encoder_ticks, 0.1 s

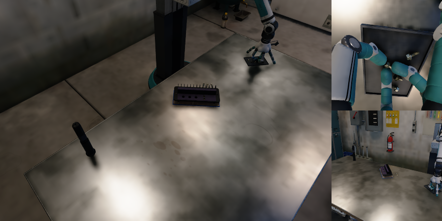R joints -6 70 70 0 40 94, 689 71 4, -1 0 -100, 4 -100 0, 14, tips 0 -14 130, 103 -34 137, 9 12 131, -10 13 131, -99 -32 139. Torso joints 755. Base. Camera 1110 -1314 973, -45 46 -76, 72 69 -1
1975,2850,2844,2047,2501,3117,14,0,-14,130,103,-34,137,9,12,131,-10,13,131,-99,-32,139,755,0,0,2048

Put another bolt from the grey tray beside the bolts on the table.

1974,2851,2844,2043,2498,3122,13,0,-14,130,99,-33,140,8,11,131,-9,13,131,-94,-31,143,755,0,0,2048
